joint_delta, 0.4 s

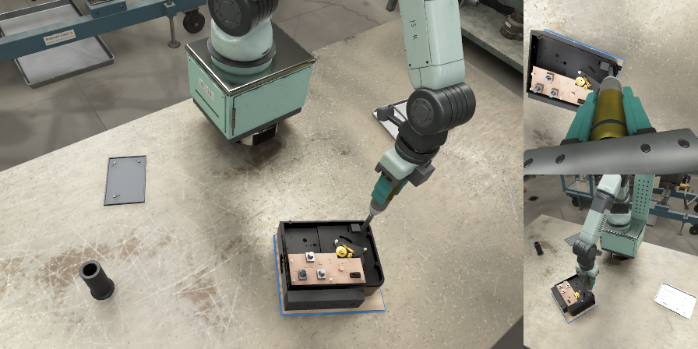R joints -21 36 -22 105 16 43 -9, 473 2 216, -1 -3 -100, 0 100 -3, 34. Camera 662 -489 829, -46 40 -80, 57 82 8

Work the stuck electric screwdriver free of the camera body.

R485508493504492487514490
